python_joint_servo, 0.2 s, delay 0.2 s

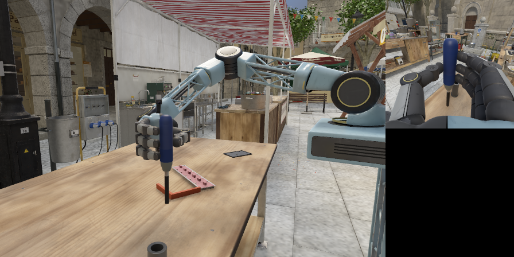R joints 11 74 62 99 29 60 -33, 454 525 1043, -72 69 -4, 69 72 -1, 25, tips 0 -25 175, 30 23 178, 0 23 177, -30 23 177. Torso joints 515. Base. Camera 82 1012 1177, 51 -84 -16, -86 -52 0
arm.servo_j([0.199, 1.290, 1.077, 1.732, 0.513, 1.046, -0.575])
arm.gripper.move(0.025)
arm.move_thumb(0.000, -0.025, 0.175)
arm.move_index(0.030, 0.023, 0.178)
arm.move_middle(0.000, 0.023, 0.177)
arm.move_ring(-0.030, 0.023, 0.177)
torso.move(0.515)
base.move(0.000, 0.000, 0.000)

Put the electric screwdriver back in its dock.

arm.servo_j([-0.020, 1.354, 1.078, 1.544, 0.476, 1.162, -0.513])
arm.gripper.move(0.010)
arm.move_thumb(0.000, -0.001, 0.166)
arm.move_index(0.030, 0.009, 0.172)
arm.move_middle(0.000, 0.009, 0.173)
arm.move_ring(-0.030, 0.010, 0.173)
